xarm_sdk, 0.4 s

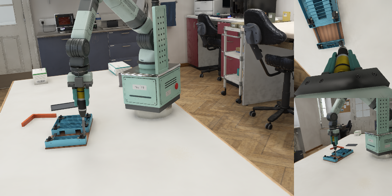R 85 441 946, 6 2 -100, -84 -54 -6, 34. Camera -783 1411 1347, 48 -83 -30, -87 -48 -6
arm.set_servo_cartesian([85.4, 440.9, 946.3, -176.8, -1.0, -57.6])
arm.set_gripper_position(306)

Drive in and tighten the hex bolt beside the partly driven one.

arm.set_servo_cartesian([85.0, 439.7, 944.2, -176.6, -1.2, -57.7])
arm.set_gripper_position(4)
